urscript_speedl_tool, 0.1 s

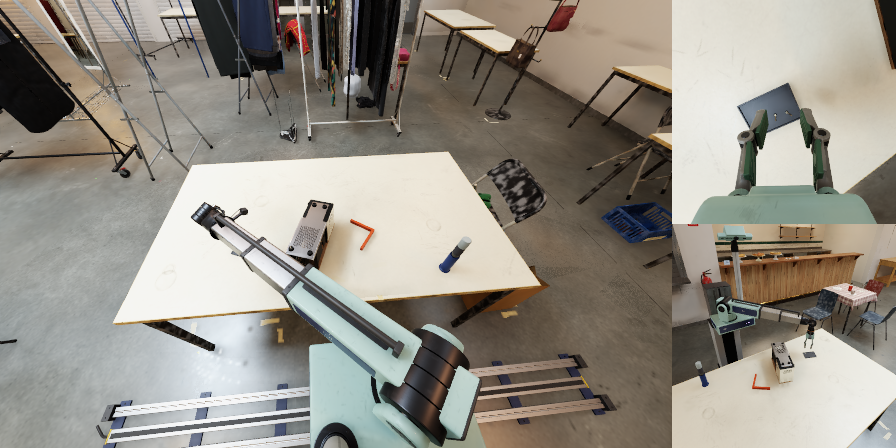R -395 798 550, 21 95 21, 77 -3 -63, 42. Base. Camera 1658, 0 78 63, 100 0 0

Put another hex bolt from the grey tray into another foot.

speedl(in_tool([-0.032, -0.030, 0.100, -0.01, -0.13, 0.02]), a=5)
rq_move(143)
set_base([0.000, 0.000, 0.00])
